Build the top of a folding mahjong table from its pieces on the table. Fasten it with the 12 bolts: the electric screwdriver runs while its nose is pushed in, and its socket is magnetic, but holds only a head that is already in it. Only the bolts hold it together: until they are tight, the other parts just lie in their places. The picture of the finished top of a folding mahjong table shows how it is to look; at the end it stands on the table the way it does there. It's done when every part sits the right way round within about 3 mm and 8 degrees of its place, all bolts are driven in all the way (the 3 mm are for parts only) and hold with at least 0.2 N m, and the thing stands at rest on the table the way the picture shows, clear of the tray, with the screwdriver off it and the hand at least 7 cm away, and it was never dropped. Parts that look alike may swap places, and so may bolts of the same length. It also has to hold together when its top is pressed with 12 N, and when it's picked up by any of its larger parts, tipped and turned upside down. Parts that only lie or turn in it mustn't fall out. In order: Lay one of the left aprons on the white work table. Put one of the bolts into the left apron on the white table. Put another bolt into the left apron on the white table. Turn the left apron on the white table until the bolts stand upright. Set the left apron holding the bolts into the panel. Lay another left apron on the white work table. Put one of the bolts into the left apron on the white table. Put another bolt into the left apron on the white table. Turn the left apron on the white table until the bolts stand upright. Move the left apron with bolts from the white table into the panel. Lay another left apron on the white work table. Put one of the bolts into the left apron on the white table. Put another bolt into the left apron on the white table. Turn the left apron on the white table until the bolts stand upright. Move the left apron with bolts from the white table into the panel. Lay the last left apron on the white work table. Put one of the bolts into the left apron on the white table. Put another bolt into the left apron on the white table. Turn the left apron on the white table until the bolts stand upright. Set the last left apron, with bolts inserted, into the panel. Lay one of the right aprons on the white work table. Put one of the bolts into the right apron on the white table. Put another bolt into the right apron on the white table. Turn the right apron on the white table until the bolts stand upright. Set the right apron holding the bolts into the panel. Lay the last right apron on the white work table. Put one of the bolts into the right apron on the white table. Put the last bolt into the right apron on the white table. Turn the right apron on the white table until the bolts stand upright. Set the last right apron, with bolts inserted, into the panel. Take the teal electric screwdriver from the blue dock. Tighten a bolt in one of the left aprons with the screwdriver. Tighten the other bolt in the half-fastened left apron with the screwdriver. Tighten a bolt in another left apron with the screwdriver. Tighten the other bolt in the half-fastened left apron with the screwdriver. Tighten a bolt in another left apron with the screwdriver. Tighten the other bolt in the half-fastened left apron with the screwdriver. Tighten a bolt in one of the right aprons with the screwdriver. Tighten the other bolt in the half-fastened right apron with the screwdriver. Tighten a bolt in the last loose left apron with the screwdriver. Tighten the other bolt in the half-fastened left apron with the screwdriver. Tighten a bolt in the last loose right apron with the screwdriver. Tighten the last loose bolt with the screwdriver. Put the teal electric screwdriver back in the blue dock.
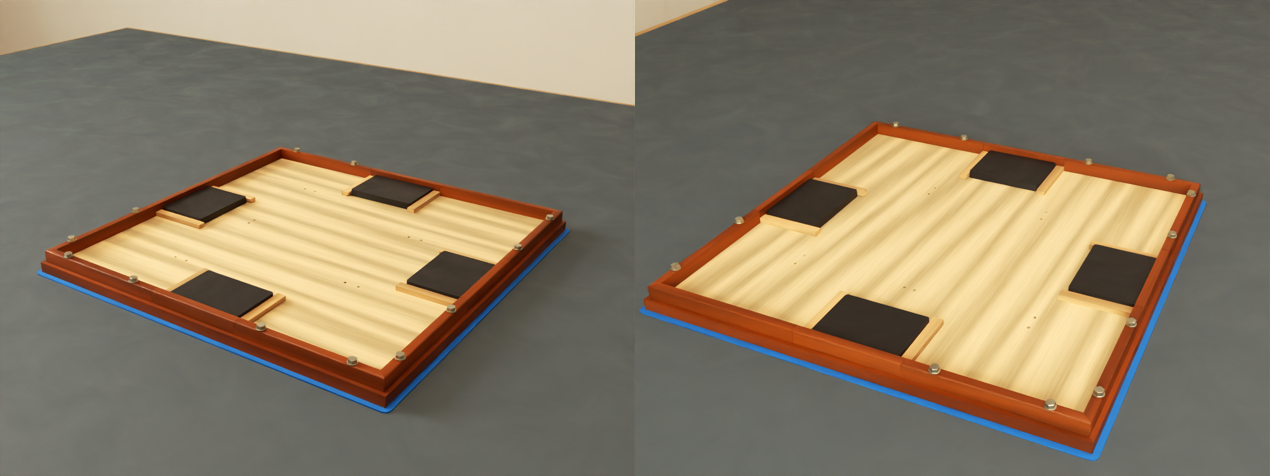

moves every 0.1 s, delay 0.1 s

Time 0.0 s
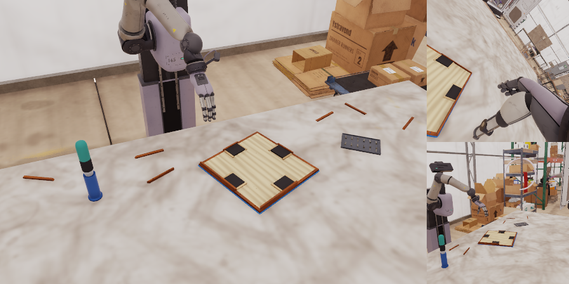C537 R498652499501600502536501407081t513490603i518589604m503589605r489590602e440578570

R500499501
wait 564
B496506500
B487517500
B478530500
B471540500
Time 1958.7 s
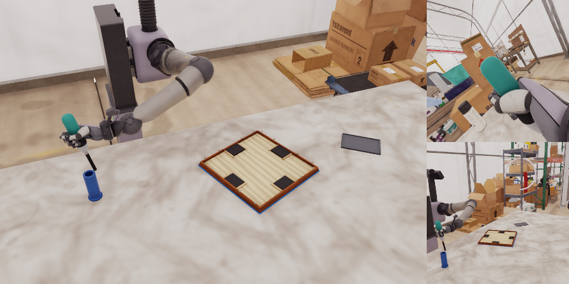C537 R397655461448511415415501552000t530551587i517529566m504528565r492525562e492631536

R500482502t498513493i500508479m500509476
Rm501510476r500510476
R501494502501500499500m501510476r500510476
Ri501508478
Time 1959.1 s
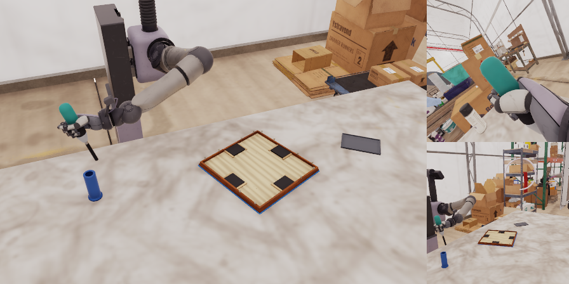C537 R397650461448513416415501552000t530550588i516529566m504527564r492524561e491628537

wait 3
Ri500508477
hold
hold
Rt497513491
Rr501510476
hold
hold
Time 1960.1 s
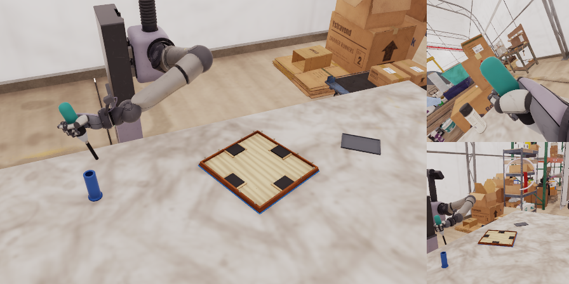C537 R397650461448514416415502552000t529550588i516529565m505526564r493524561e490627537

hold
hold
hold
Rt498512493i501508477
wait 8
Rt499512493
hold
hold
Rt498512493
hold
hold
hold
hold
hold
Rt497512493r500511476
hold
hold
hold
hold
hold
Rt498512494
hold
hold
hold
hold
Rm500511477
hold
Rt498513492
hold
hold
hold
Rt497513492
hold
hold
hold
hold
hold
Rm501511478
Rt498513492
hold
hold
hold
hold
Rr499510476
Ri500508477
hold
hold
hold
Rr500511476
hold
hold
Rr501511476
hold
Rt498512492
hold
hold
hold
hold
Rt499512493
Ri501508477
hold
hold
hold
Rt498511493
hold
hold
Rt498511494
hold
hold
Rm500511478
hold
hold
R504499503500500500500t499511494
R509500505500500501500
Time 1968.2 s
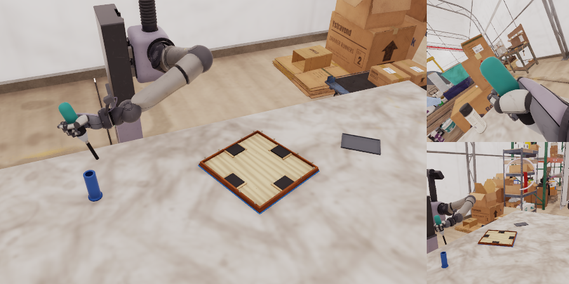C537 R397650461448514416415502552000t530549588i516528565m504526564r493523561e491627537

R520503510499499501500
R531506516499498502500
R541509520499498502500
R547510522498498503500r500511477
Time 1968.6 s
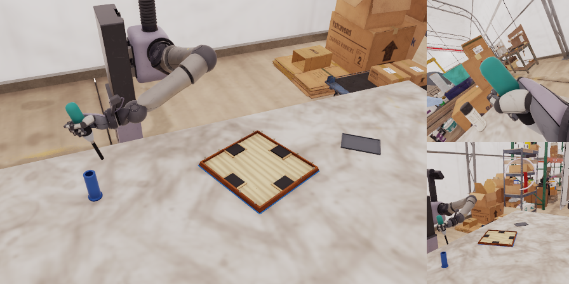C537 R402651464449512415414501552000t530549589i516528565m504526564r493523561e495628540

R549511523498497503500i500508477
R549512524498497503500
R550512524498497503500
R550512524498498503500
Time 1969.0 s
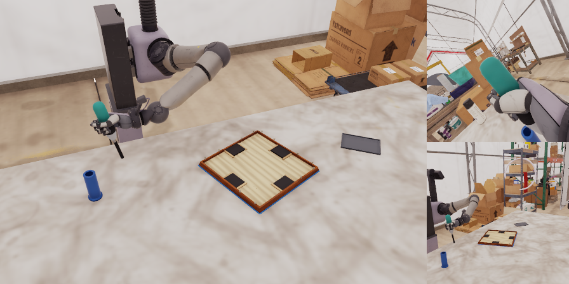C537 R421655472451507413413499549000t530549589i516528565m504526564r493523560e509629553

R550512524498498503500
R549512524498498502500
R549512523498497502500m501512479
R549511523498497502500
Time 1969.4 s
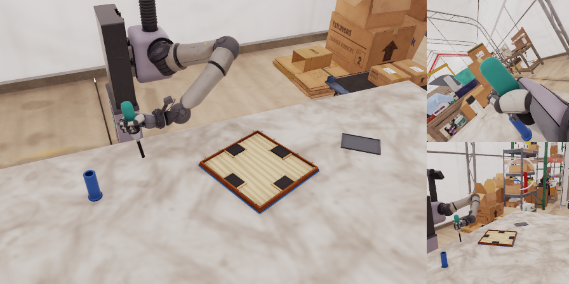C537 R436659480453503412412497547000t530549589i516528565m504526563r493523560e514629563

R549511523498497503500
R549511523498498503500i501508477
R548511522498498502500
R548511522497498502500r499511477e508505525
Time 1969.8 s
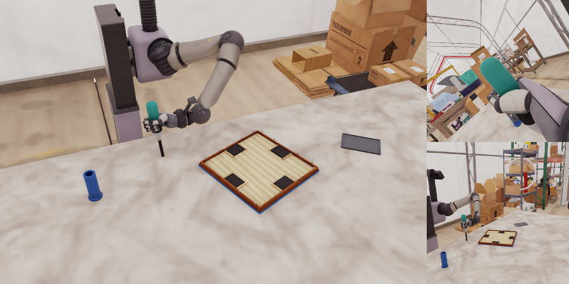C537 R453663487456499410410494544000t530549589i516528565m505526563r493523560e518628574

R549512522497498502500
R550513522497497502500
R549512522498497502500t498512493
R548512522498497502500
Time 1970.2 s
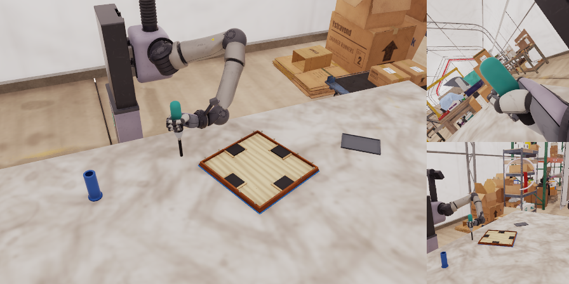C537 R472668496460494409409493541000t530549589i516528565m505526563r493523560e521630584

R544510521498498502500
R538509519498499501500m500512480
R529506514499499501500
R520504510r500512478
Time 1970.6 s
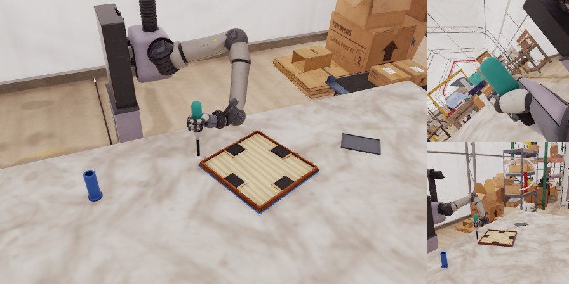C537 R487672503462490408408491539000t530549589i516528565m505525563r493522559e522632589

R511502506500499500500
R505500503
Rm500512481
hold
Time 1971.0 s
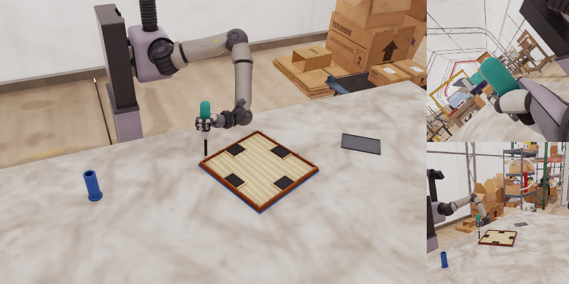C537 R491673505463489408408491538000t530549589i516528565m505525563r493522559e522633590

hold
hold
Ri500508477r500512479
R499498501500500500500
hold
Rm501513482
R499499501
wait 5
Ri501508477
Rr499512479
hold
hold
Rm500513482
hold
Rr500512480
hold
hold
hold
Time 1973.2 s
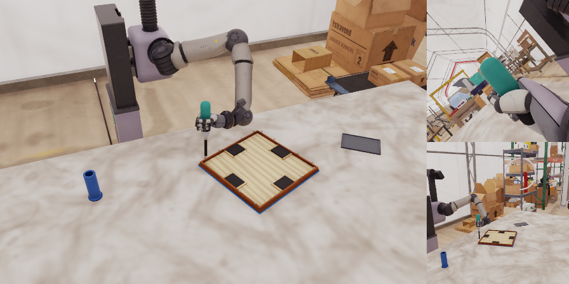C537 R491673505463489408408491538000t530549589i516528565m505526563r493523560e522633590

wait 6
Rr499512480
hold
R498499501
R497501501
R495503501
R495504501
R496504501
hold
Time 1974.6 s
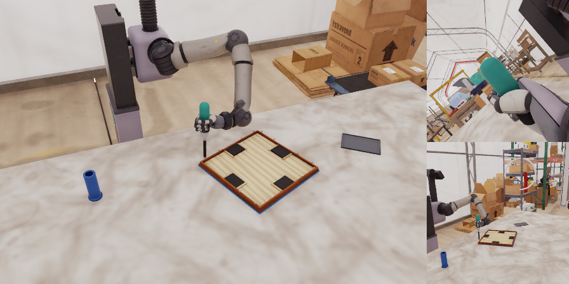C537 R490674505463489408408491538000t530549589i516528565m505526563r493523560e522634590

R499501501
hold
R499500500
hold
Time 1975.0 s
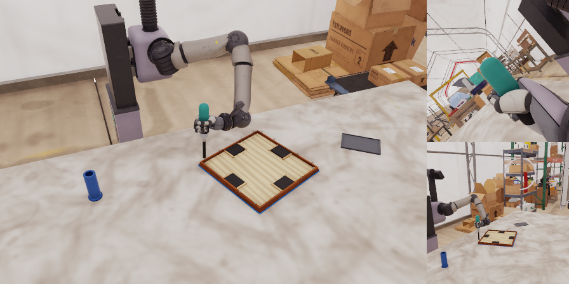C537 R490675505463489408408491538000t530549589i516528565m505526563r493523560e523635589

Rm500513483
Ri500508477
hold
hold
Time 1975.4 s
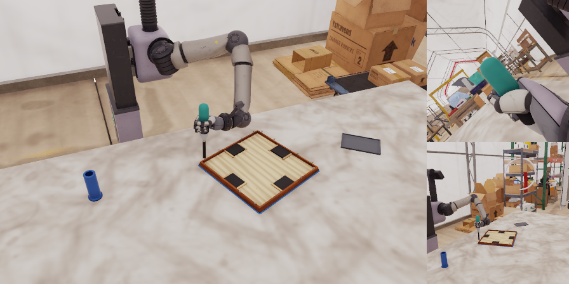C537 R490676505463490408408491538000t530549589i516528565m505526564r493523560e523634589

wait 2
R500499501
Rm500512482
R501499501
R502499502i501508477
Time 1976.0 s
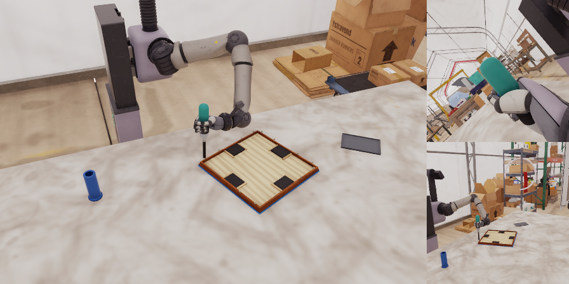C537 R490676505463490408408491538000t530549589i516528565m505526564r493523560e523634589

R502499502
R502499502
R502499502
hold
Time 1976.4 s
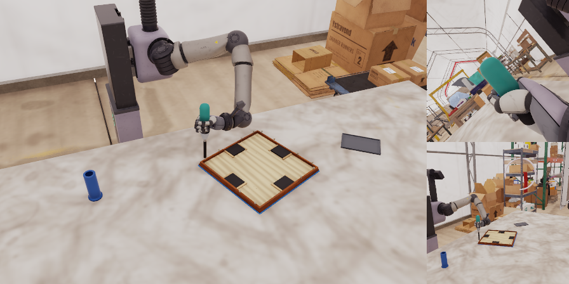C537 R490676505463490408408491538000t530549589i516528565m504526564r493523560e523635589

R501499502
hold
hold
R501499501
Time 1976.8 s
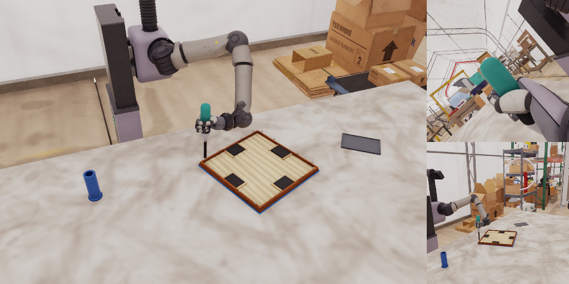C537 R491676505463489408408491538000t530549589i516528565m504526564r493523560e523635590

R500500501
R499501500r500511479
R499502500
R499503499
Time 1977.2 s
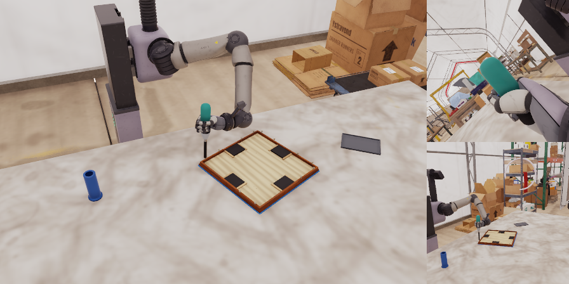C537 R491676505463489408408491538000t530549589i516528565m504526564r493523560e523635589

hold
R499502500
hold
R499500501
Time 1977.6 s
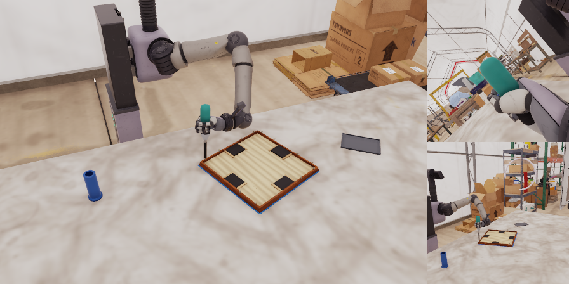C537 R491676505463490408408491538000t530549589i516528565m504526564r493523560e523635589

R499499501
R499497501
Rm501512481
hold
